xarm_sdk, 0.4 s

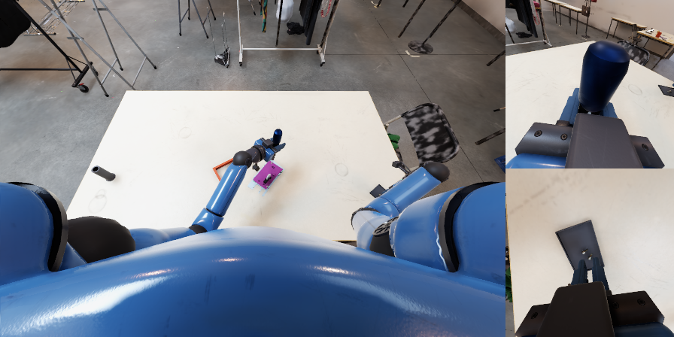R 348 -638 61, 0 0 -100, -48 88 0, 14. L 547 -121 182, 61 -72 -34, -76 -65 0, 35. Base. Head 0 63. Camera 94 0 821, 45 0 -89, 0 -100 0
right.set_servo_cartesian([348.3, -637.8, 60.5, 179.9, 0.0, -151.0])
right.set_gripper_position(123)
left.set_servo_cartesian([546.8, -121.2, 182.3, 179.7, -70.2, -49.4])
left.set_gripper_position(318)
base.move(0.0, 0.0, 0.0)
head.move(0.0, 63.3)

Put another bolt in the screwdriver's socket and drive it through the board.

right.set_servo_cartesian([354.5, -634.9, 48.0, 179.9, 0.0, -151.1])
left.set_servo_cartesian([546.5, -121.0, 183.1, 179.8, -70.2, -49.5])
left.set_gripper_position(5)
base.move(0.1, 0.1, 0.0)
head.move(0.1, 63.3)
